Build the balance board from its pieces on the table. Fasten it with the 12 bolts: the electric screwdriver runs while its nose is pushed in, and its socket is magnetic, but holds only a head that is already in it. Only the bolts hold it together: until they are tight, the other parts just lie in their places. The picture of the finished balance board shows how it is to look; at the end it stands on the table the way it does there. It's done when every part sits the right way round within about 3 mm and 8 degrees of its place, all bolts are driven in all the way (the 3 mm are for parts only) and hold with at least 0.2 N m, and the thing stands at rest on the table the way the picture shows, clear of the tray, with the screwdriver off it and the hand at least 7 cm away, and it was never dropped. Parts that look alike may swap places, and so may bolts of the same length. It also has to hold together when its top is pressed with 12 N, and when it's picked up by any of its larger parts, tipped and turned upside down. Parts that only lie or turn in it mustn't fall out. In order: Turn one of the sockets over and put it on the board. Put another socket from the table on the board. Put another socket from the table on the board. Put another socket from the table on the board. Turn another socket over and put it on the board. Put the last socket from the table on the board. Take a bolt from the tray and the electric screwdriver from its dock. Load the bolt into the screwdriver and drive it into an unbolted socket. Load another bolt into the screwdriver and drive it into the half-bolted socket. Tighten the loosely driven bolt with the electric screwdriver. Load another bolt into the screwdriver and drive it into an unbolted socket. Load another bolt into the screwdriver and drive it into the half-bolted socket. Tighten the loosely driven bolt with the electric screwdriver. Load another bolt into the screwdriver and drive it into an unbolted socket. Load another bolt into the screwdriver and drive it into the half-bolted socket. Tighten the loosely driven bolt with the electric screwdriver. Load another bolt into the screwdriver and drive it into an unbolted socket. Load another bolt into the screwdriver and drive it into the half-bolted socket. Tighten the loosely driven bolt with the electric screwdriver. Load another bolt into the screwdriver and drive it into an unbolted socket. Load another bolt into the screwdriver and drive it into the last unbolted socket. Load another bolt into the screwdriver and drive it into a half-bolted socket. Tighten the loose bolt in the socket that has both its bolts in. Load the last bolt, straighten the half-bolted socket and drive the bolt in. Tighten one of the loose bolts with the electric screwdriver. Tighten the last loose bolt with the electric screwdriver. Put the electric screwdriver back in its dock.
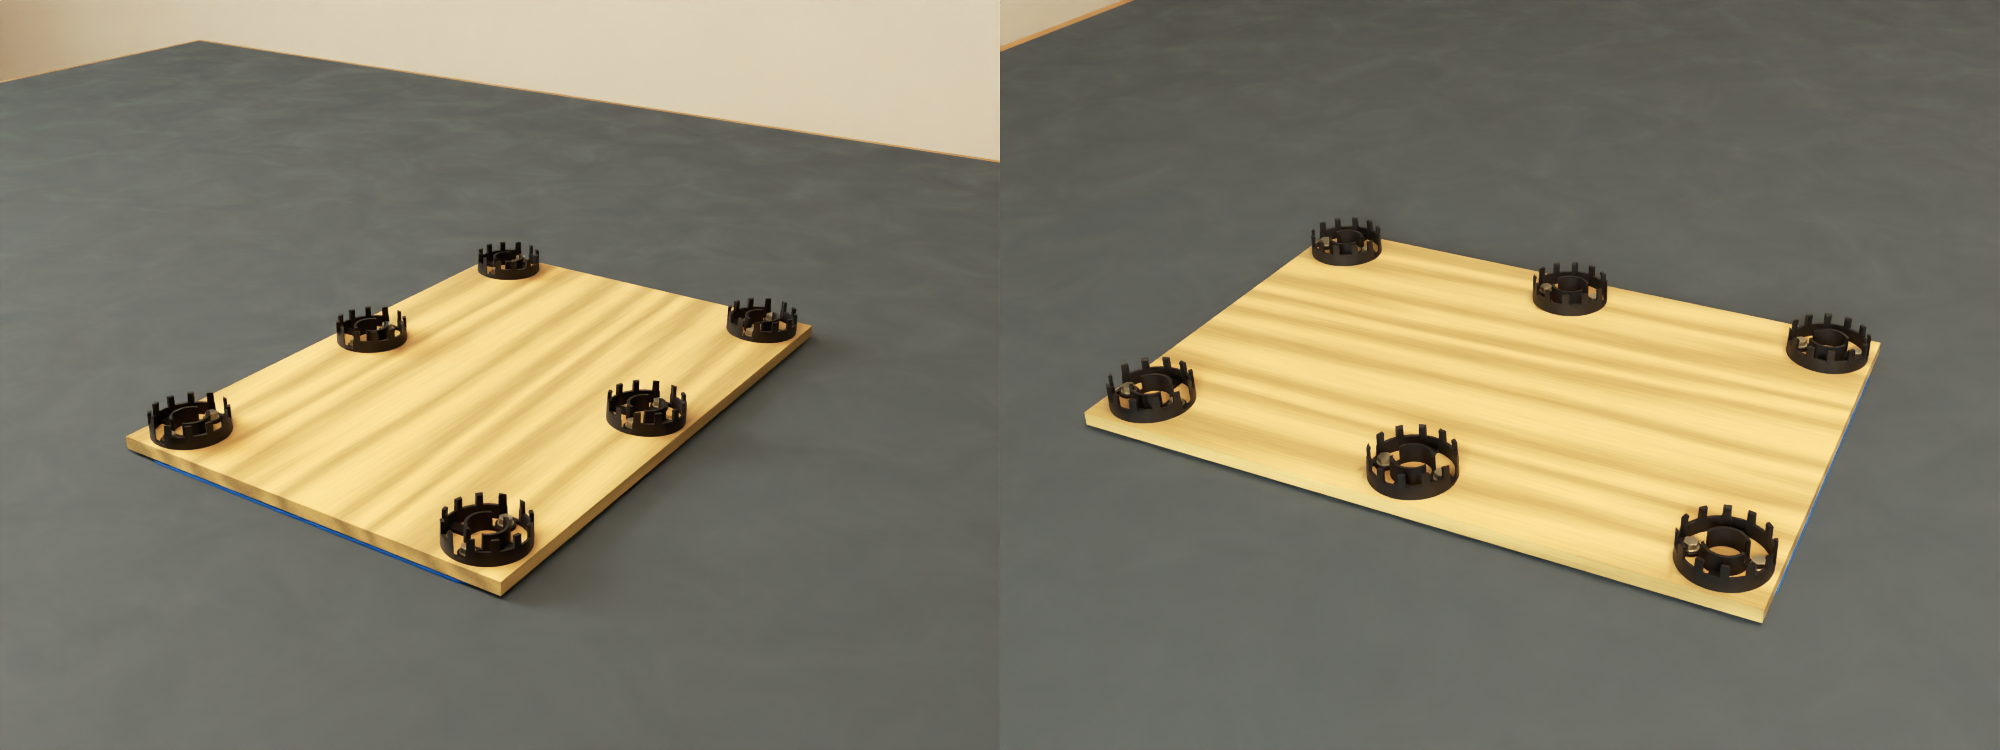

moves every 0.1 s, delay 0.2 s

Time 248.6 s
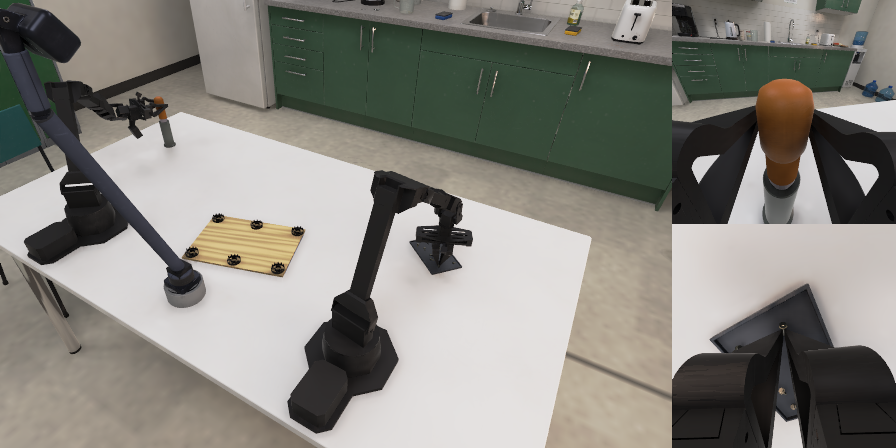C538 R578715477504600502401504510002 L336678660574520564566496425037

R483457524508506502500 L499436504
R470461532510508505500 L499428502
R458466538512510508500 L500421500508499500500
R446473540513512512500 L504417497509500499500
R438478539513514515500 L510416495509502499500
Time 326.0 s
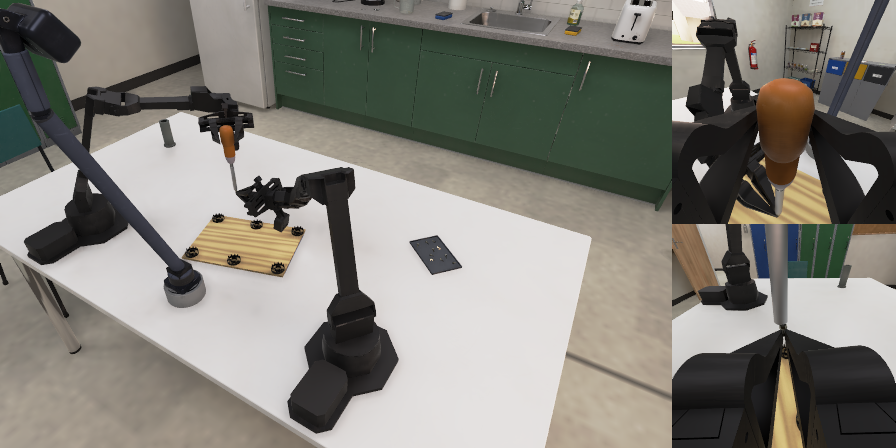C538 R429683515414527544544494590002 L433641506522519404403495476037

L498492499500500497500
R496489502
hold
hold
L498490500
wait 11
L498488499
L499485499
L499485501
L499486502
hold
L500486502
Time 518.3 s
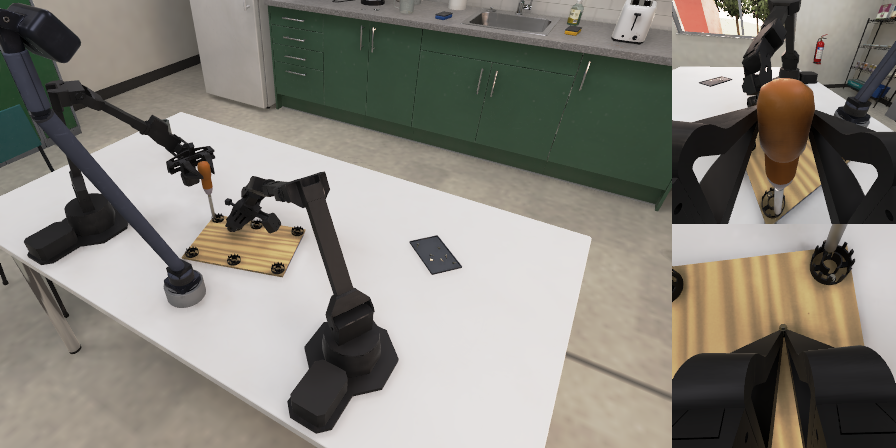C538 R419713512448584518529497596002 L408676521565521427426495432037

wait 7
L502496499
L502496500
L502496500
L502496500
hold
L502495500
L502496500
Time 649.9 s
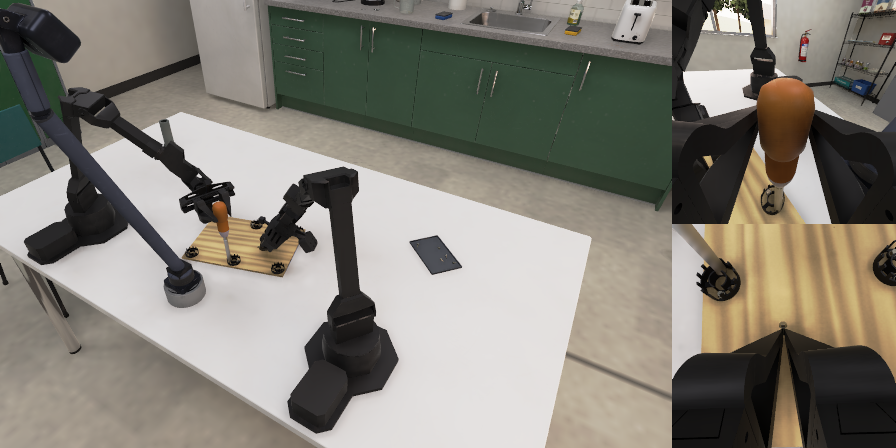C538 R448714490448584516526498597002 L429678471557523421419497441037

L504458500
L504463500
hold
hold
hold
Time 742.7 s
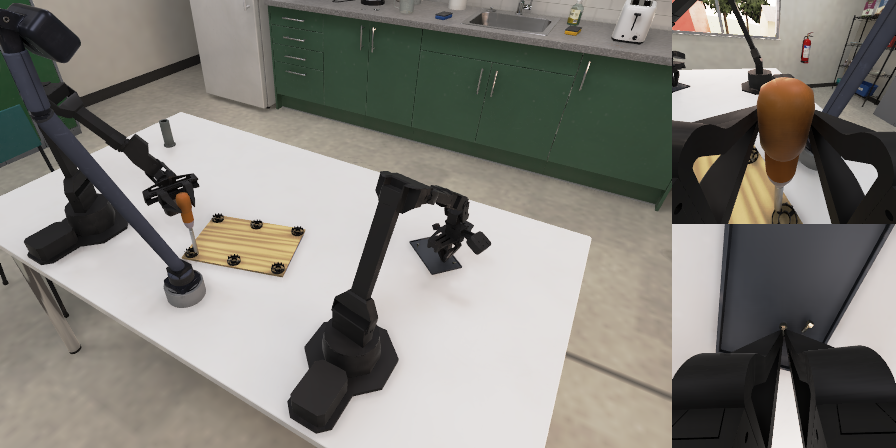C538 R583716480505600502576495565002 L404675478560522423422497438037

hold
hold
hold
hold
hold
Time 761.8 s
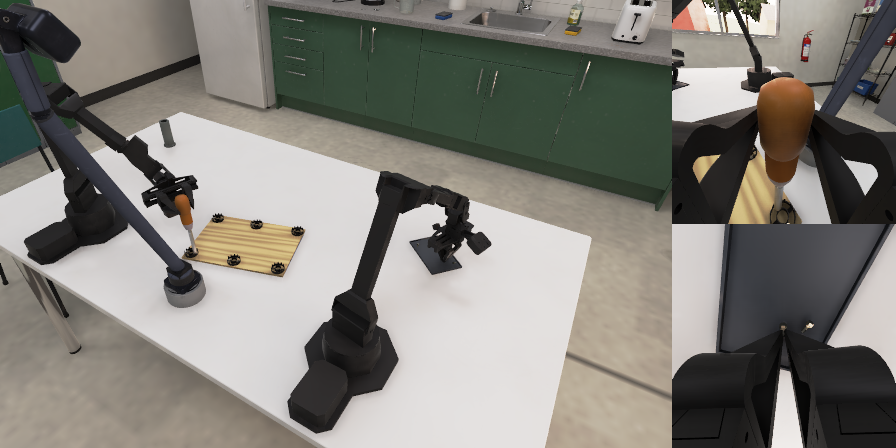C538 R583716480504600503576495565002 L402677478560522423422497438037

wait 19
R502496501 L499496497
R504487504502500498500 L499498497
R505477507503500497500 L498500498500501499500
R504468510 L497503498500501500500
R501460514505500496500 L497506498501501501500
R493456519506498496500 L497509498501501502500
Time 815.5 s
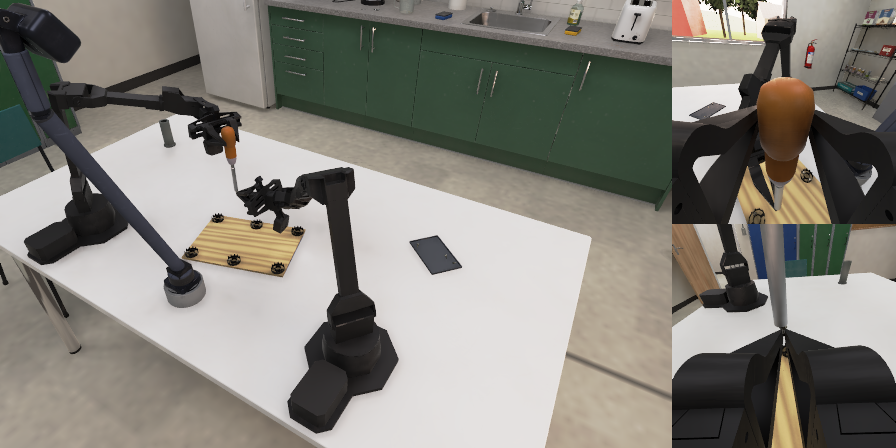C538 R429684515414527544545499589002 L435642508562522424423496436037

L500485501
L498485500
hold
L497486500
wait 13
L497485500
L498483500
L500481500
L500481501
L499480502
hold
hold
L499483501
L498485500
L498485499
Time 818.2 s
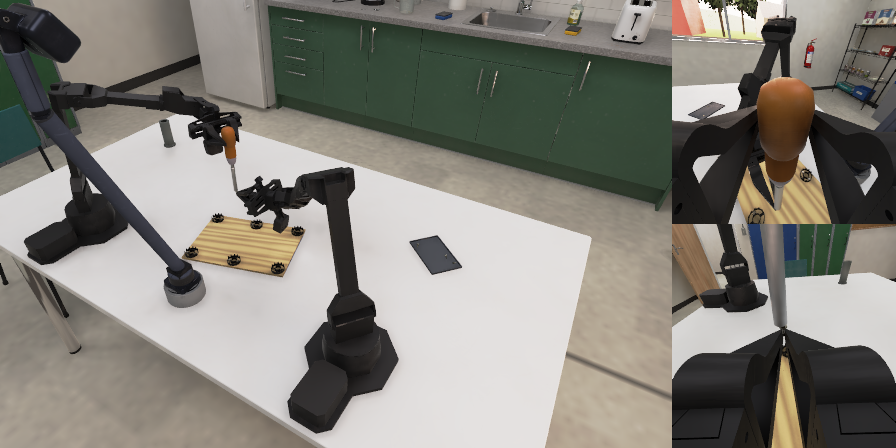C538 R429684515414527544545499589002 L435642508561522424423495436037

L498486499
L498486498
hold
L497486498
hold
hold
R497488502
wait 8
L498486497
L498487497500498496500
L499488497500496496500
L499488497500491496500
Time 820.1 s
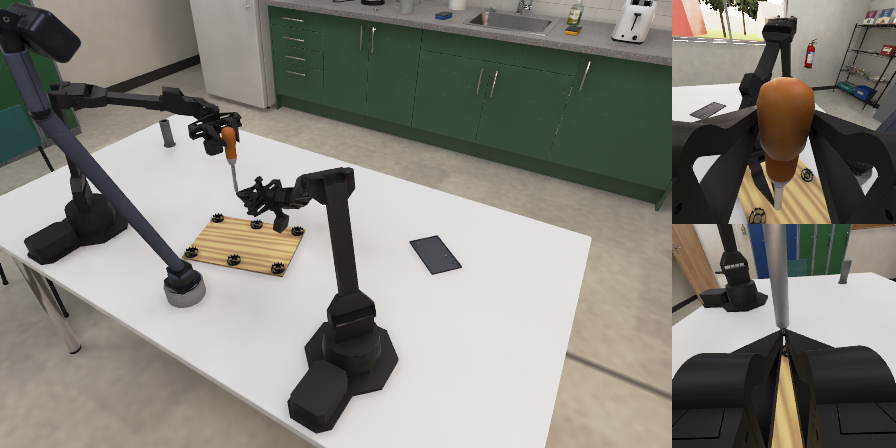C538 R429684515414527544545499589002 L435642509562522424423496436037

L499487497501488495500
L498487497501484495500
L498487498501482495500
L498487499501481495500
L497485500500482495500
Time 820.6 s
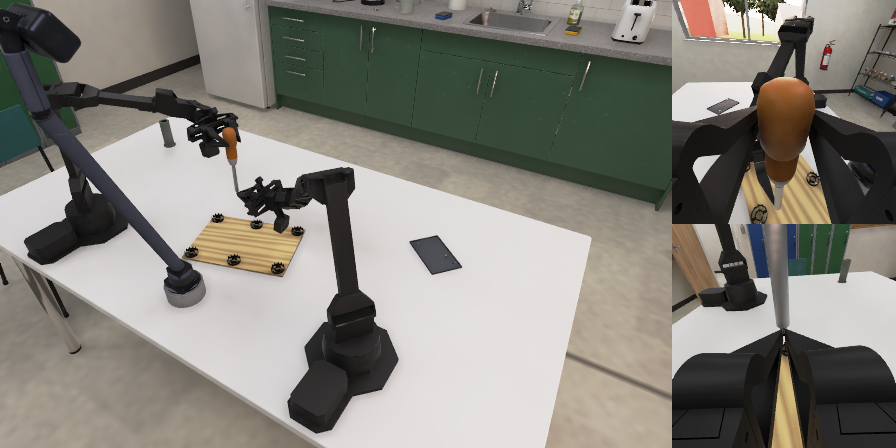C538 R429684515414528544545499589002 L436643510572522435434496425037

L496486500500486496500
L496486499500490496500
L496486498500494497500
hold
hold
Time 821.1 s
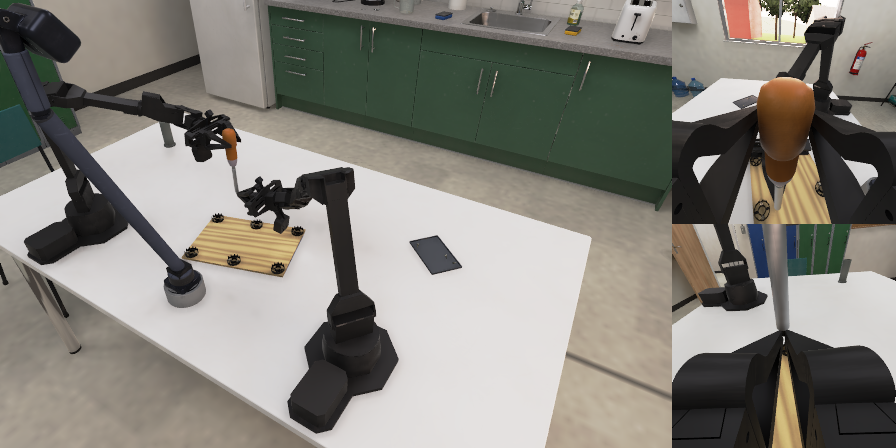C538 R429685515414528544545499589001 L436643511585522451450498413037

hold
hold
hold
hold
hold
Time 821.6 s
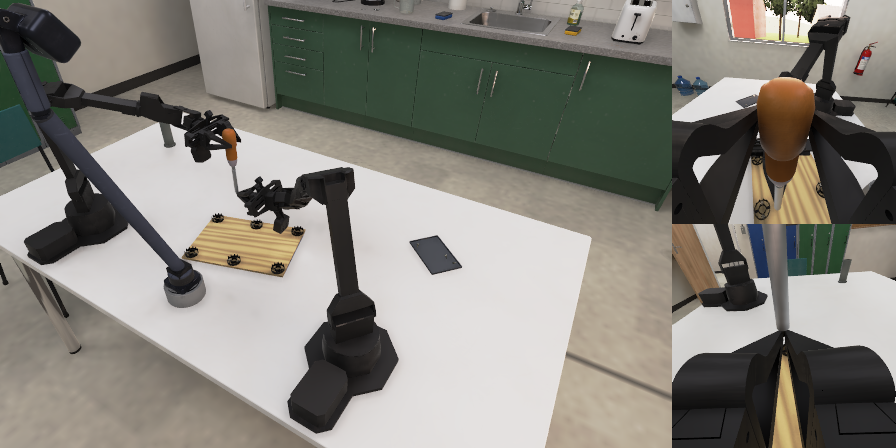C538 R429684515414528544545499589001 L436643511585522453452498412037

hold
hold
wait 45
R497486502502500503514
hold
hold
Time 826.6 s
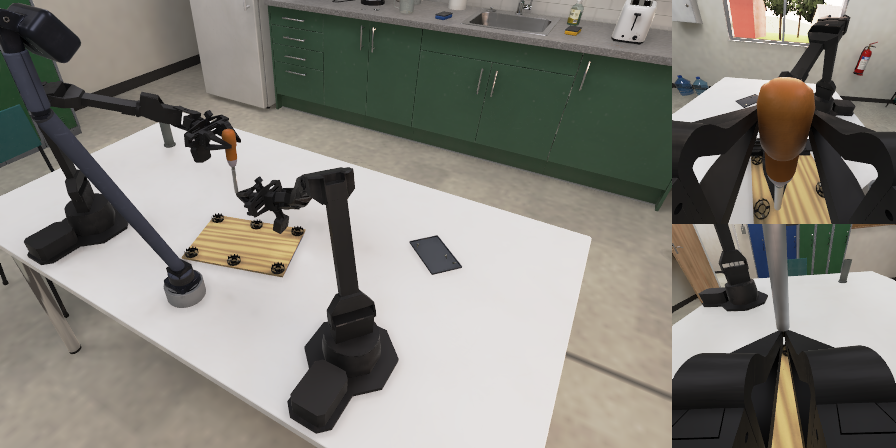C538 R429684515414528544545499589005 L436643511585522453452498412037

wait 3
R498487501
R502486500503500501500
R508485499504500501500
R517485497
R527484495504500501500
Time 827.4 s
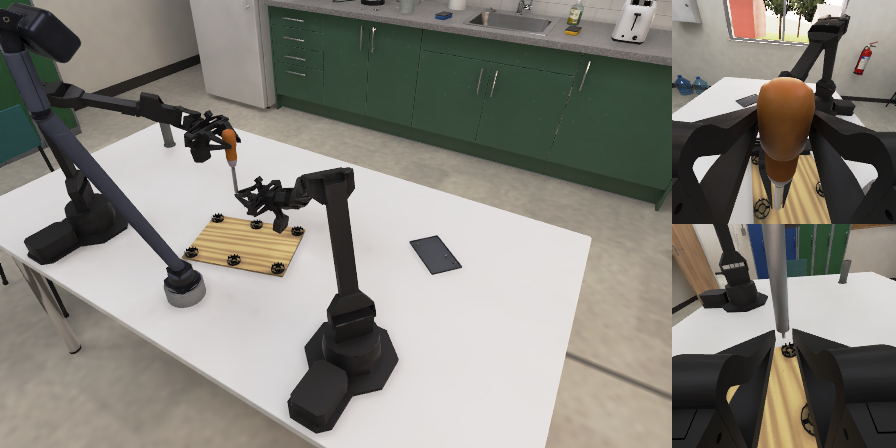C538 R429685515414527543545500589016 L436643511585522453452498412037

R537485497502500500500 L504485496499501496500
R545488500499500499500 L513485495499502496500
R553489505497501497500 L525486493499504496500
R559491509495501496503 L537488492499506495500
R565497512492502493500 L549491490499507495500
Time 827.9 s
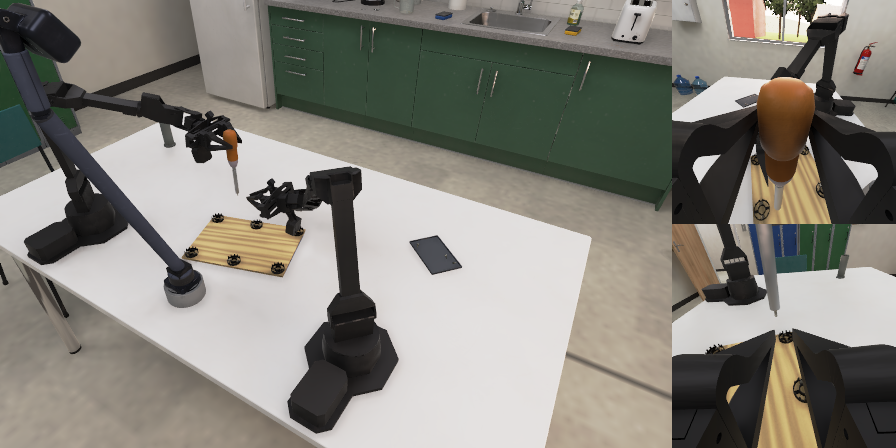C538 R440686513414530542544501590016 L437644510585522452452498413037

R569505513489502491495 L558495488500509495500
R572506515489504489500 L563502485500510495500
R575507514489505488500 L563509483500511496500
R576508511488506487500 L559517482500510496500
R575508508488507487500 L552521482500510495500
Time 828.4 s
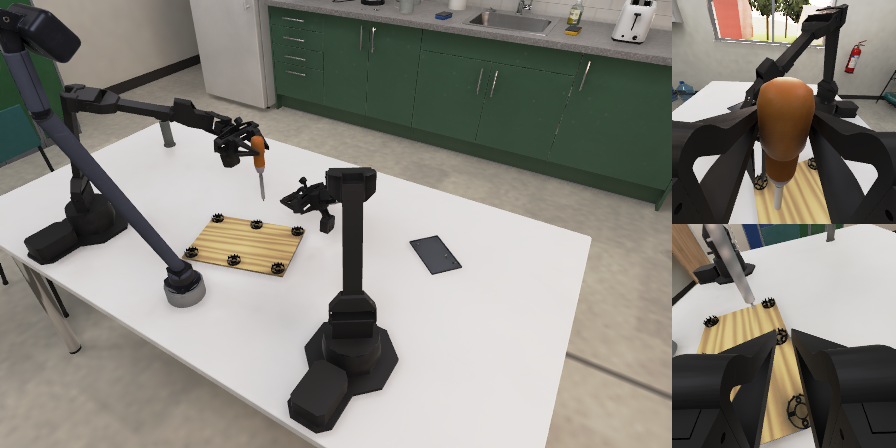C538 R465691516420546539548511587014 L457648507580521444443499418037

R574508506488508486500 L542521485500508495500
R574508504488509486500 L531519488499507495500
R575508502487510486503 L519515496499504496500
R578508499487511486500 L509512503499502497500
R579507495488513486496 L504504506499501497500
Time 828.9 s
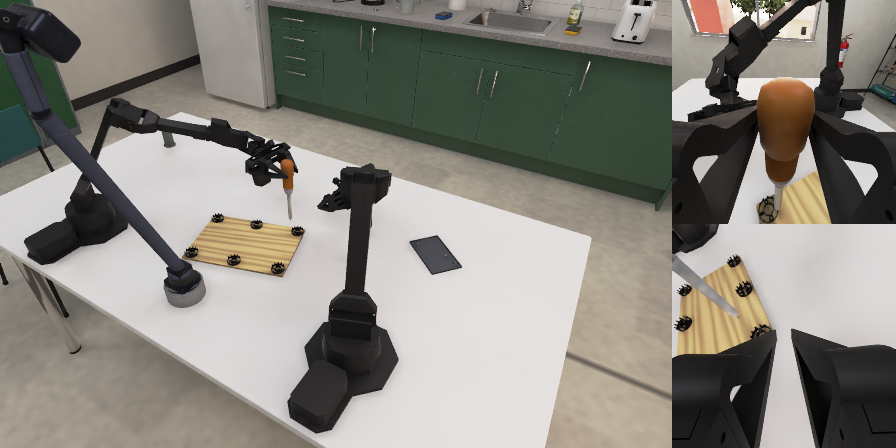C538 R494697517434567535560518578014 L475665503573522436434499425037

R580506492488513486494 L501496507
R578504490488514486500 L501490507
R577502489488515486500
R576500486489515486500
R575499482489516486500
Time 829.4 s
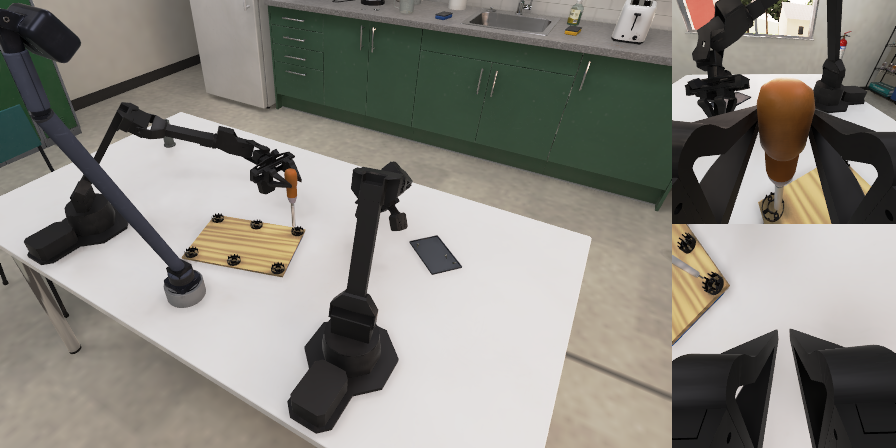C538 R526703512455585528577521560011 L476671504572522435433499426037

R575498478489516486500
R574497475489517485503
R573495473489517485500
R573492471490518485500
R571489469490518485496
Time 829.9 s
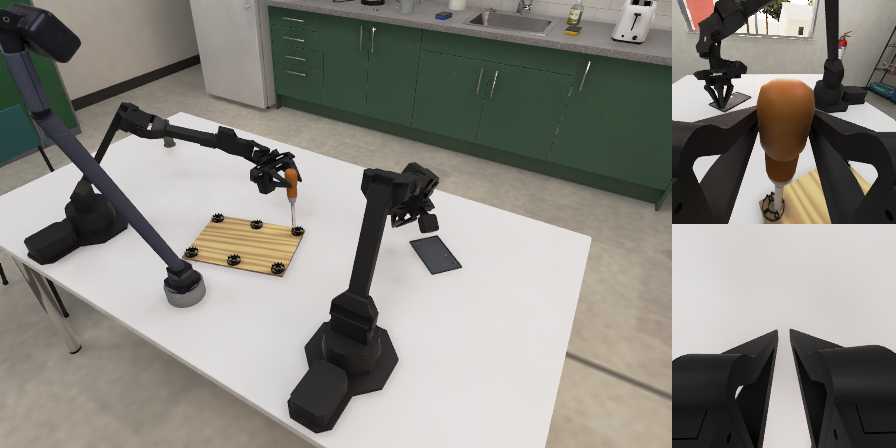C538 R551705504475595521590515540013 L476671504572522435433499426037

R570488466490518485500
R564490467492517486500
R557494469493515487500
R544502474494512489500
R532510480495509492500
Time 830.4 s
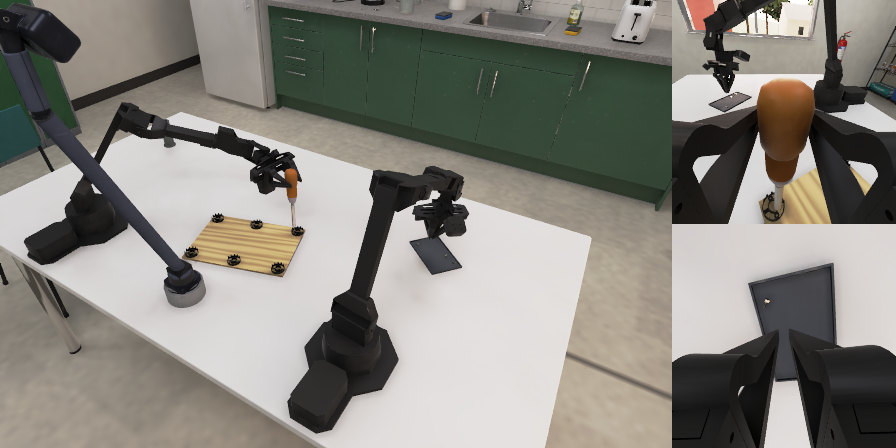C538 R578704489497600507599502515009 L476671504572522435433499426037

R520514488
R512517493499503497500
R507514496
R504510498
R503505499
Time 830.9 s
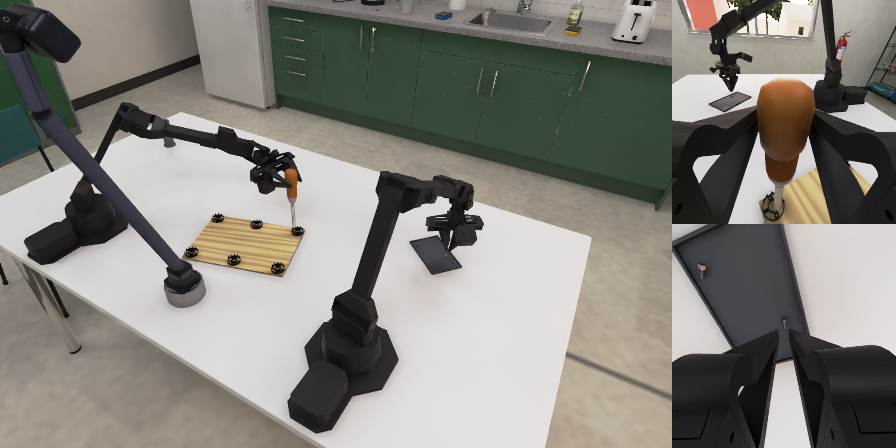C538 R586710483504600502600496508009 L476671504572522435433499426037

hold
hold
hold
hold
hold
hold
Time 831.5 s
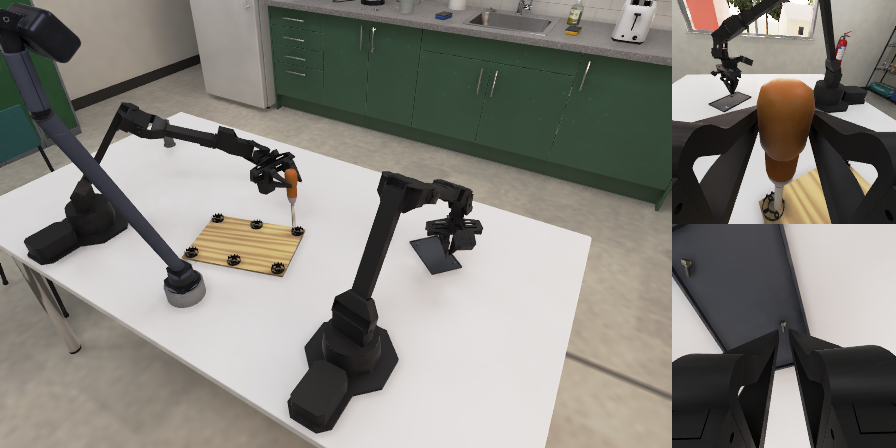C538 R586712483504600502600496507009 L476672504572522435433498426037

hold
hold
hold
hold
hold
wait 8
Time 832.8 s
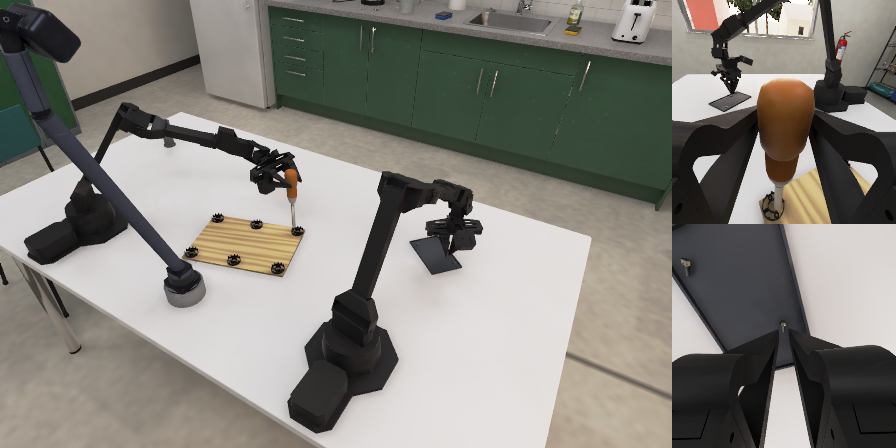C538 R586712483504600502600496507009 L476672504572522435433498426037

hold
hold
hold
hold
hold
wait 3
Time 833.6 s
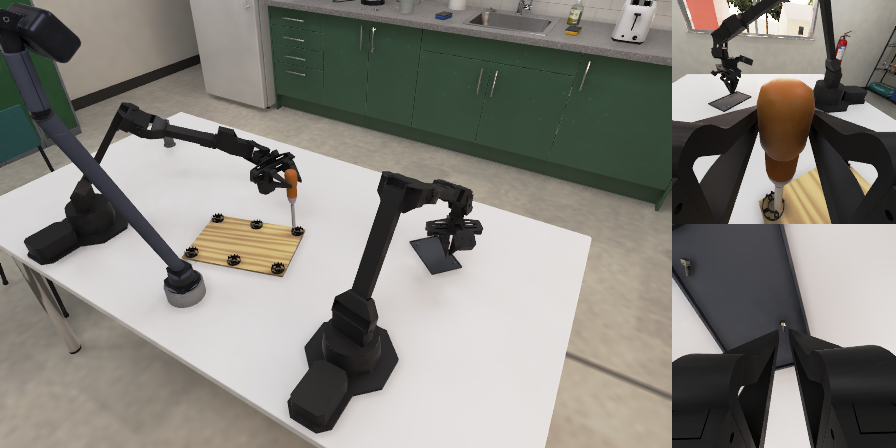C538 R586712483504600502600496507009 L476672504572522435433498426037

hold
hold
hold
hold
hold
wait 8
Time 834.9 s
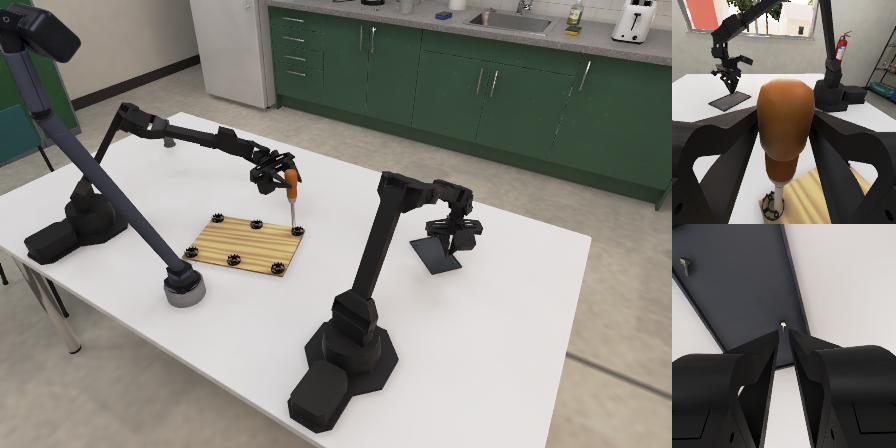C538 R586712483504600502600496507009 L476672504572522435433498426037

hold
hold
hold
hold
hold
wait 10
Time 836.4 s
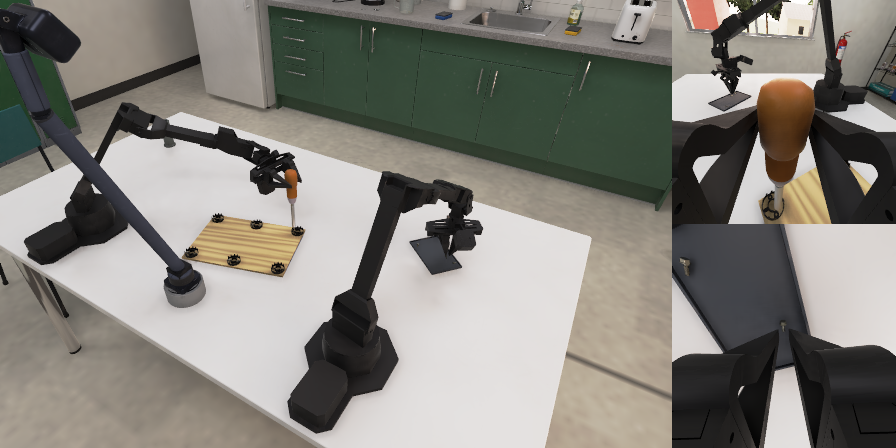C538 R586712483504600502600496507009 L476672504572522435433498426037

L500485502
R503496500 L500488502
R503498500 L499490503
R503501500 L499492505
R503503499 L498494505
R502505499 L498495506
R502504499 L499494505
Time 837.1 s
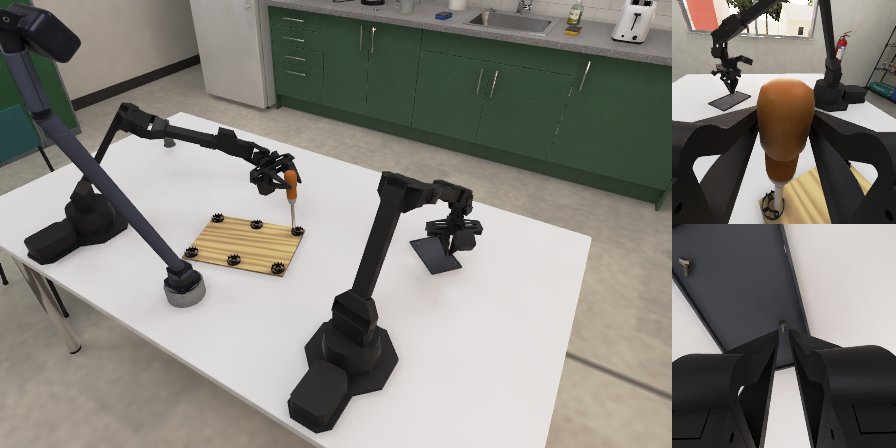C538 R586713483504600502600496507009 L475673504572522434433499426037

R502503499 L500493503
R502502499 L500491502
R502501499
hold
hold
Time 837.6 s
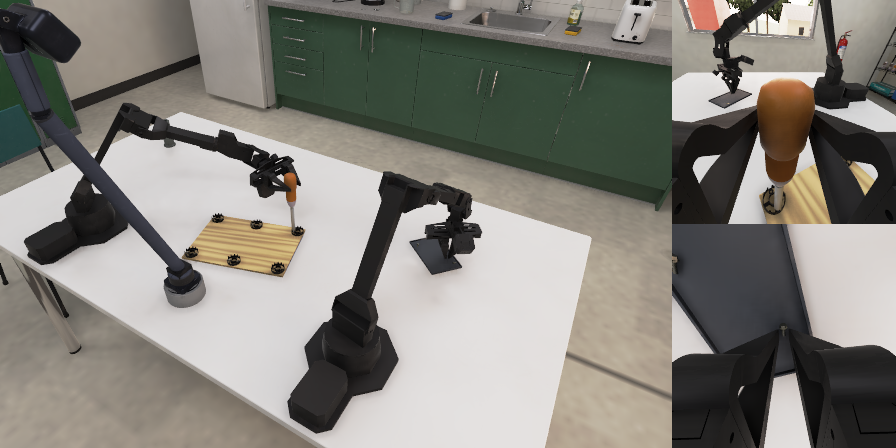C538 R585715483504600502600496507009 L475675505572522435433498426037

R502499500 L500489500
hold
hold
hold
hold
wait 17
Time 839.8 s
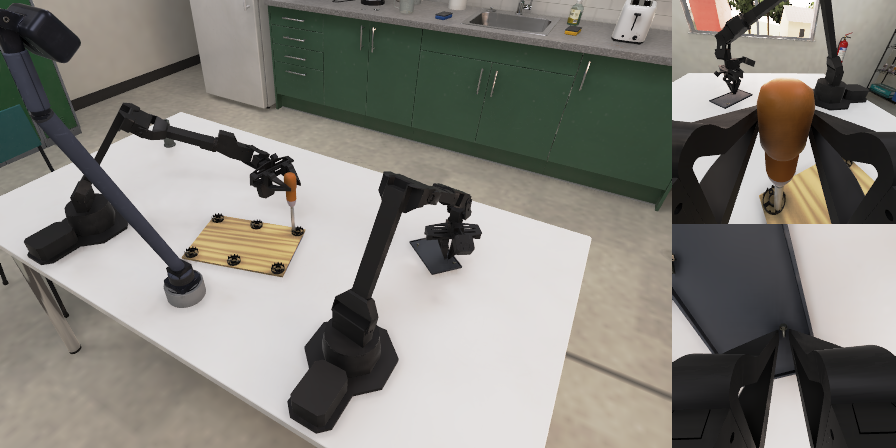C538 R585716483504600502600495507009 L475676505573521435433498425037

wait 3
R502499500501501499491
L500488500
R502498499 L500487500
R502498499 L500486500
L501485499
L501484499
R502498499500501500500
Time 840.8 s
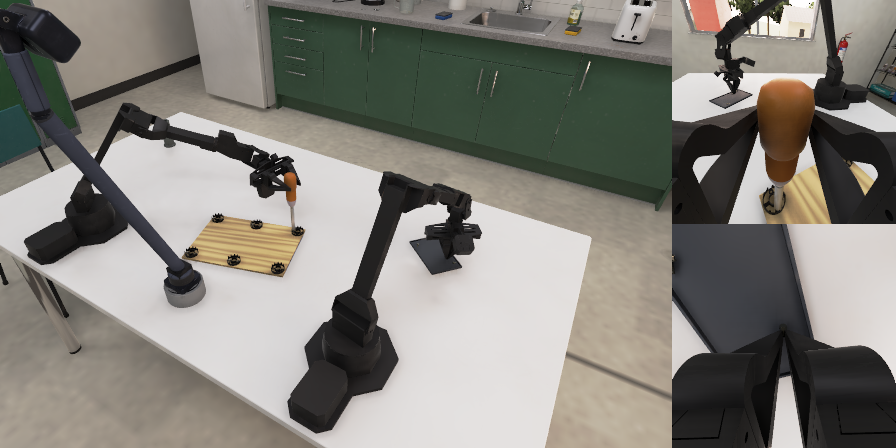C538 R585716483505600503600495507002 L475676505573521435433498425037

L502482500
L502481500
hold
L502480501
hold
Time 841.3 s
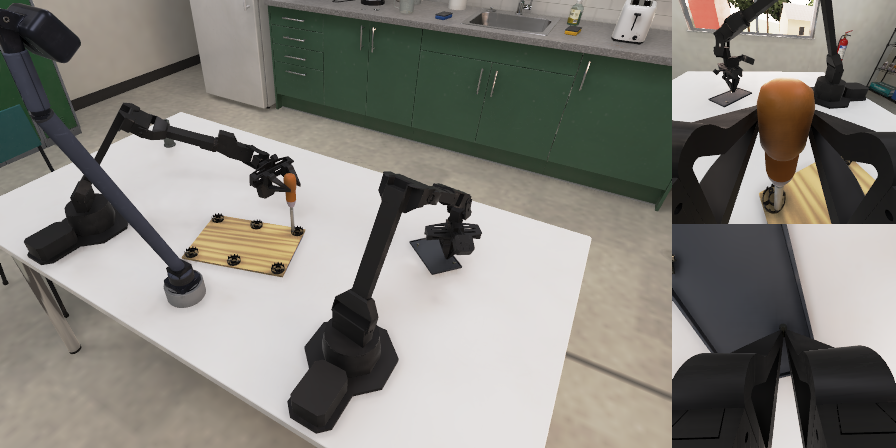C538 R585716483505600503600495507002 L475676505572522435433498426037

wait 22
L502479500
L502478498
L502476496
L502476495
L500476495
L499477494
hold
L499477496
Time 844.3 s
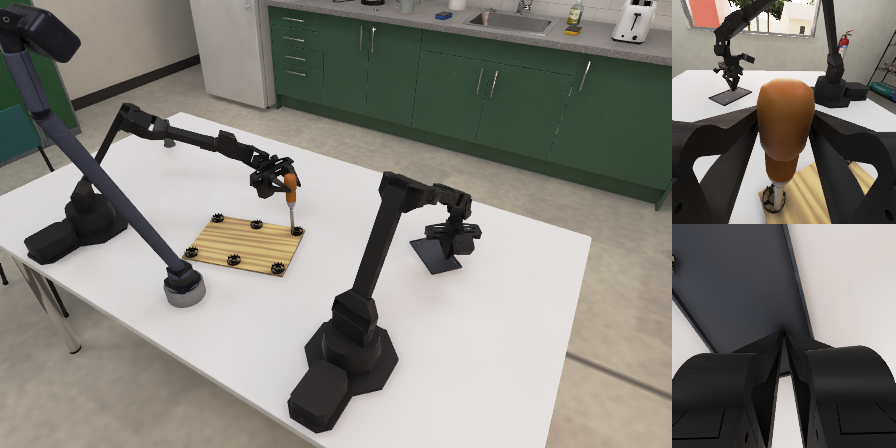C538 R585716483504600502600495507002 L475676505572523435434498425037

L498477496
hold
hold
hold
hold
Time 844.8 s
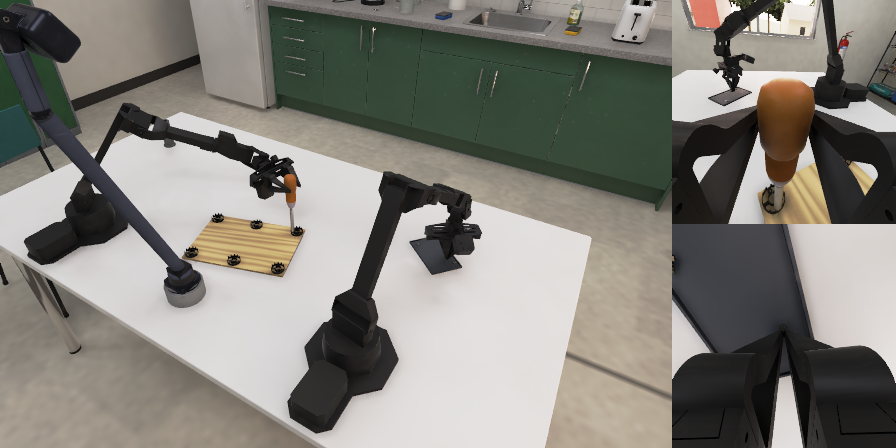C538 R585716483504600502600495507002 L475677504573522435434497425037

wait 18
L501476496
L503474495
L504474497
L503474500
L503474502
hold
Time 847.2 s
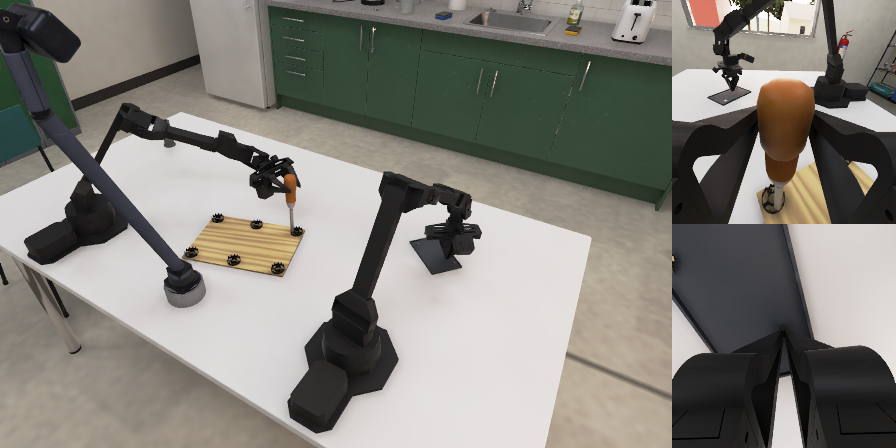C538 R585716483504600502600495507002 L475676504572523435434497425037

L502476502
L501479501
L500480501
L500481501
L499482501
L500482500
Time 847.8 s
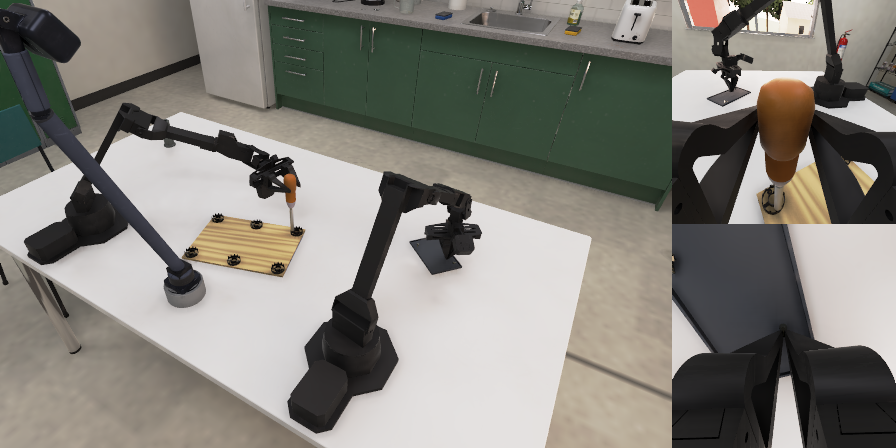C538 R585716483504600502600496507002 L475676504572523434433498426037

hold
L500482501
hold
hold
hold
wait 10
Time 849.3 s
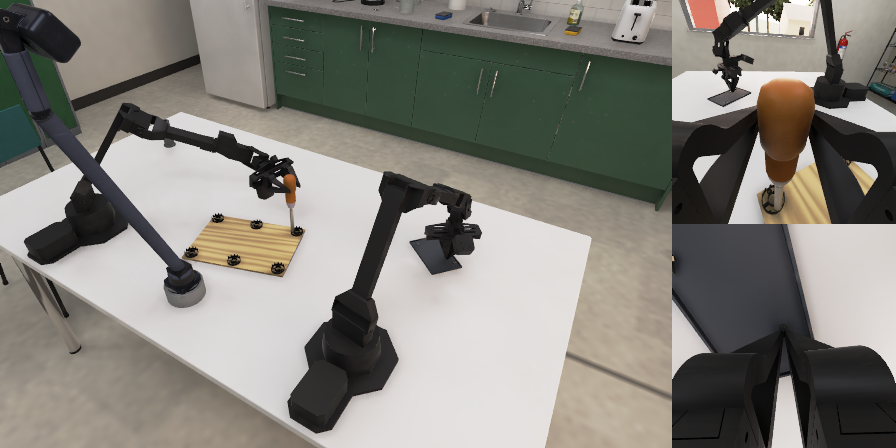C538 R585716483504600502600496507002 L474677504572522435433498426037

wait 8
L501481501
L503479500
L504478501
hold
L504477503
L504477504
L503477505
hold
L504479505
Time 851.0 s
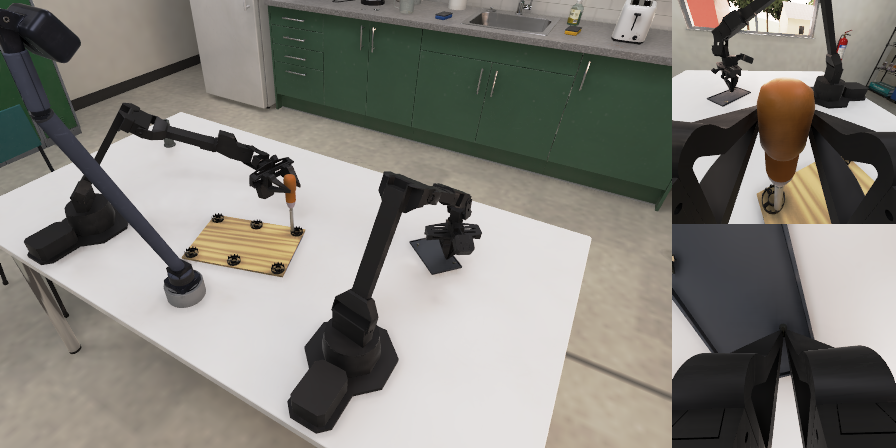C538 R585716483504600502600496507002 L474676504572523434433498426037

L505481504
L505482502
L504482501
L502480501
L501480500
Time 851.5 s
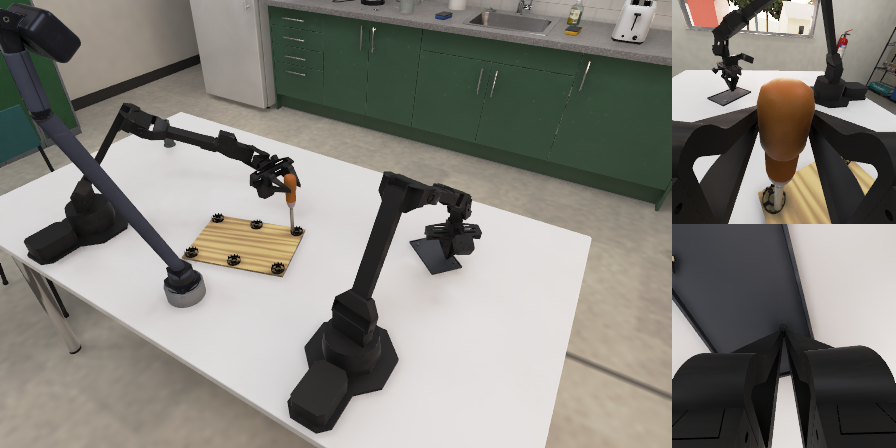C538 R585716483504600502600496507002 L475677505572523434433497426037

L500480500
L499480500
hold
hold
hold
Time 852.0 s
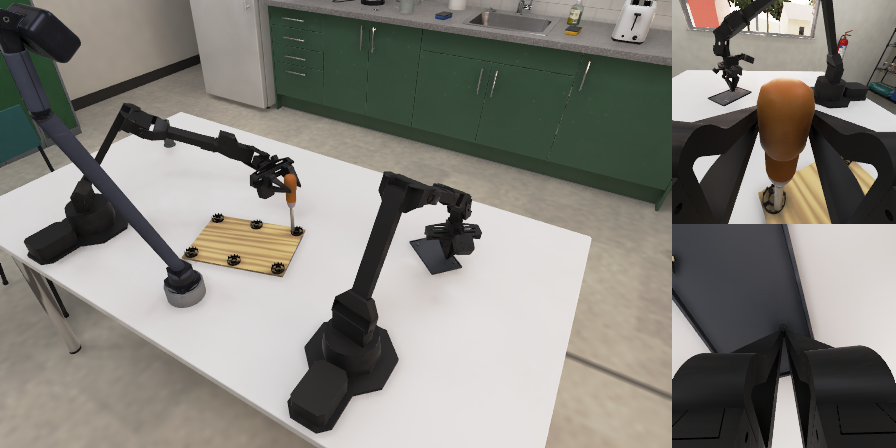C538 R585716483504600502600496507002 L475677505572522435433497425037

hold
hold
hold
hold
hold
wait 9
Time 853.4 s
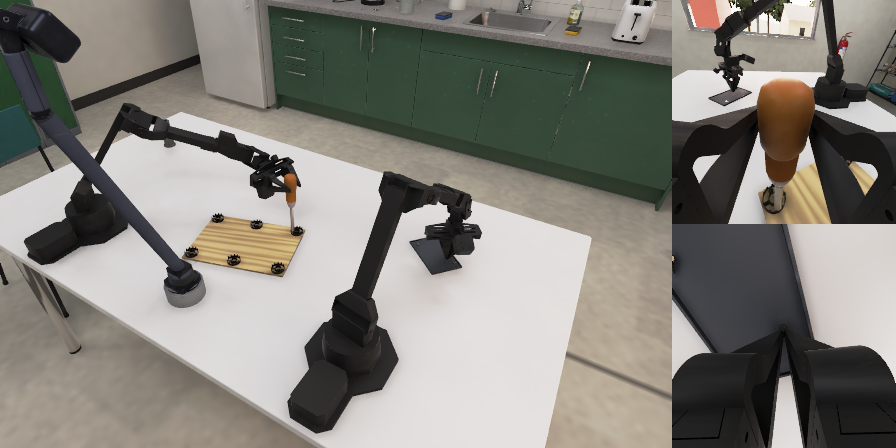C538 R585716483504600502600496507002 L475677505572522435434497425037

hold
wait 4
R503492501501501499500 L499483499
R505482503503501497500 L499487500500500497500
R504473505504500497500 L499492500500500498500
R501464508504499497500 L498497500501500499500
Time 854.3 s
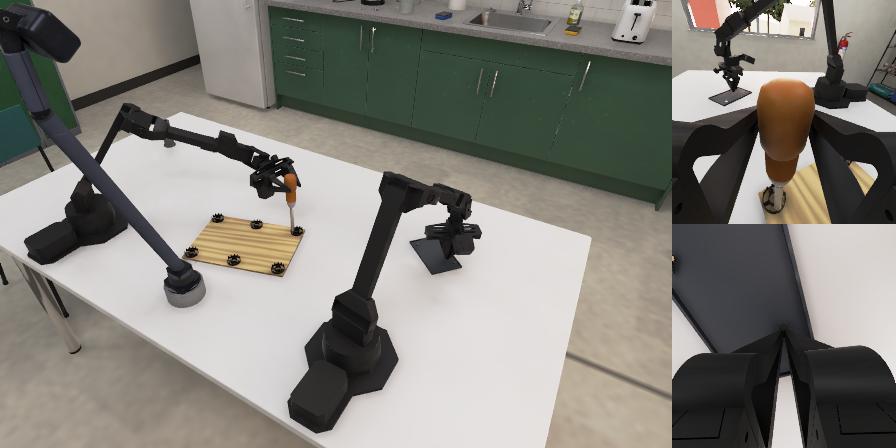C538 R585716483504600502600496507002 L475677505573522435434497425037

R495459511505497497500 L498501500
R486460515505494498500 L498504500502500500500
R473465521507490500500 L498504499
R461470527509487501500 L499504499
R450475531510484502500
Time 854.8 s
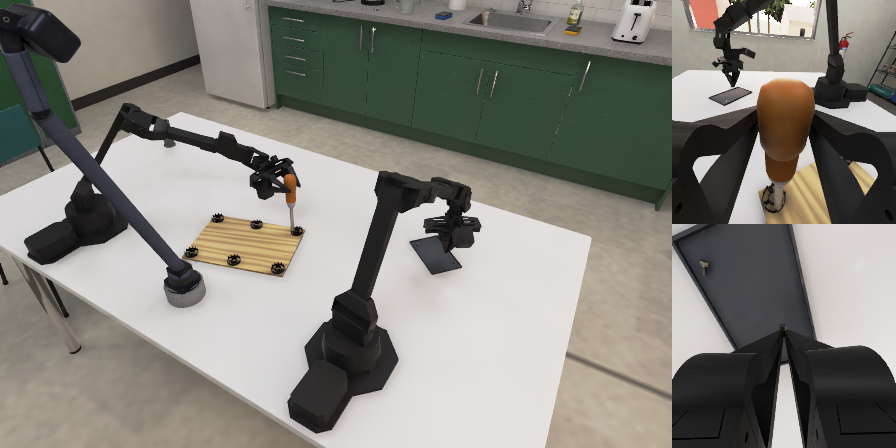C538 R583709484504600503600496509002 L474677505573522435434497425037

R440481532511482502500 L499503500
R433483533511481503500
R429485530512481503500
R427485526512481504500 L500496500501501499500
R427485520512481504500 L500483499501500496500
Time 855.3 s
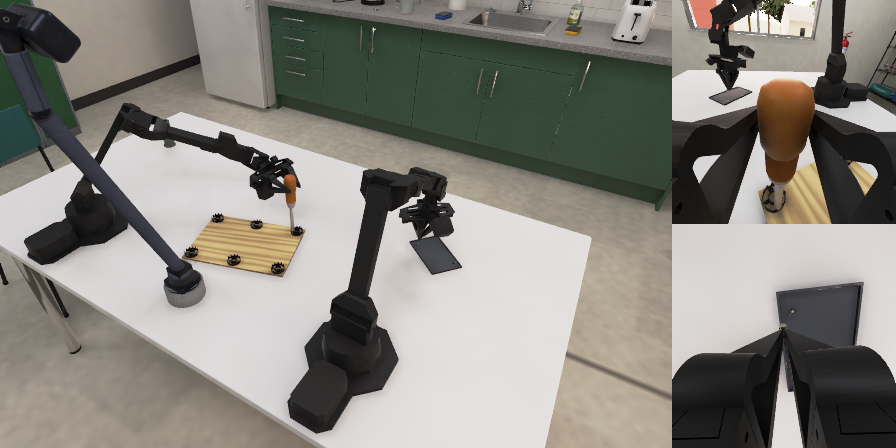C538 R559704495496599514595499532002 L474677505573522435434497425037

R426486516512481505500 L501474499501500495500
R425488512512481505500 L501469500500500494500
R425489509512482505500 L501467500
R424489505511482505500
R424488500511482505500 L502467500500500493500
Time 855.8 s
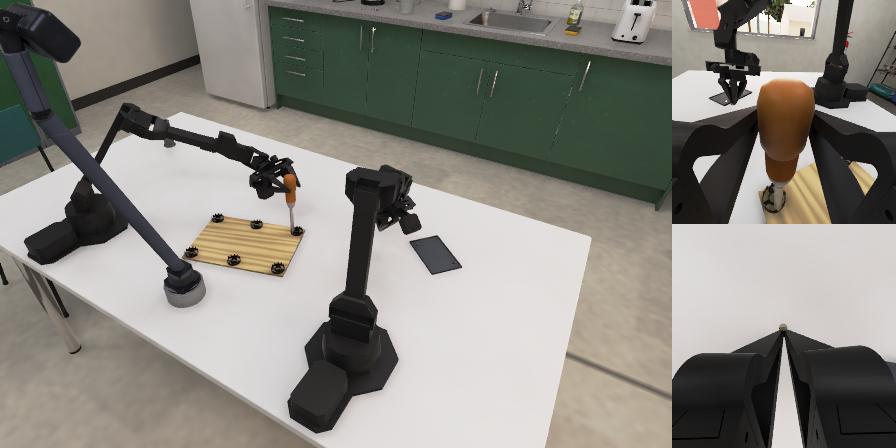C538 R534704501485596523585501553002 L474677505573522435434497425037

R424487497511482505500
R424487492511482505500
R425488488511483506500
R427489483511483506500
R431490479510483506500
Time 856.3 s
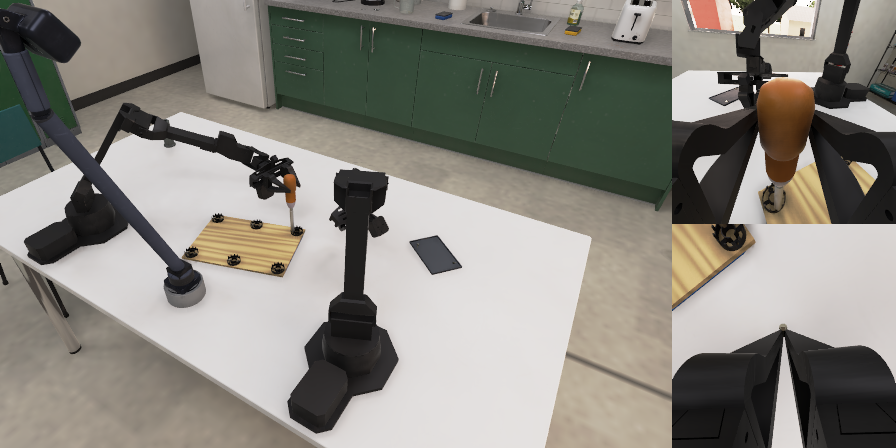C538 R504703500472592528569499572002 L474677505573522435434497425037

R436495478509485505500
R442503479506487505500
R450511484505490504500
R459516492
R468520500503497502500
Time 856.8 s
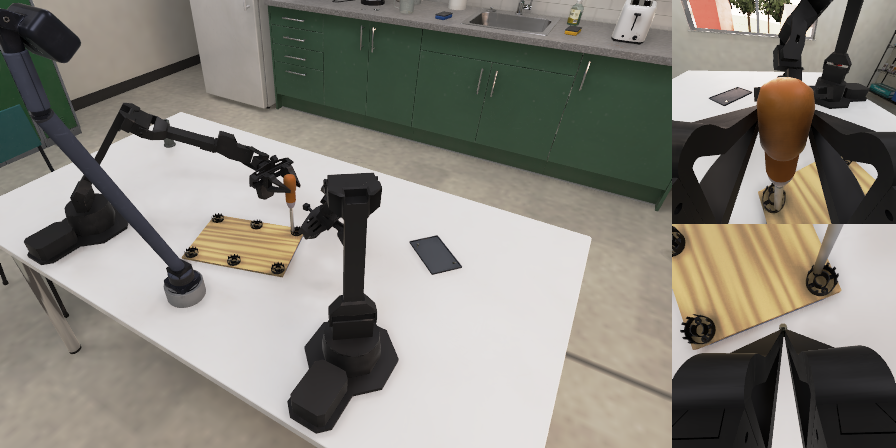C538 R477704491459586528551496586002 L474677505573522435434497425037

R477518508
R484513510503499501500
R489508510
R492503509503499500500
R495501504501500500500
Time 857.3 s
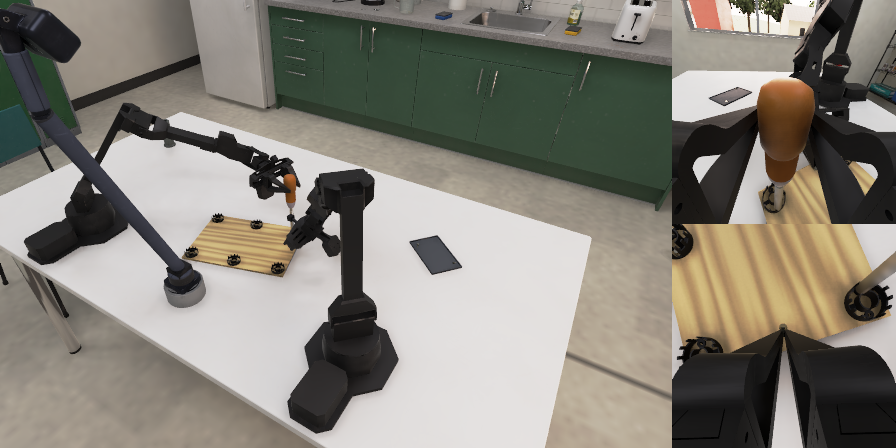C538 R469712491457586528549496587002 L474677505573522435434497425037

R497500502
R498499501500499500500
R498500500
hold
hold
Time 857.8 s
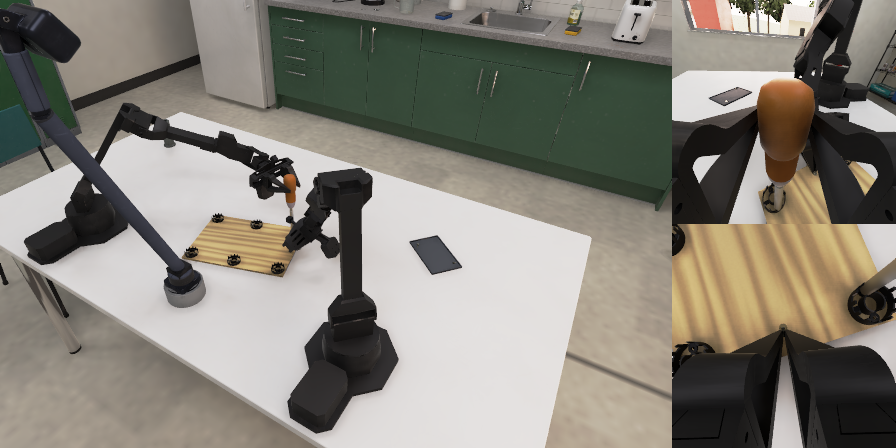C538 R468714491457586529549496587002 L474677505573522435434497425037

hold
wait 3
L502466500
L502463500
L502459500
L503455500
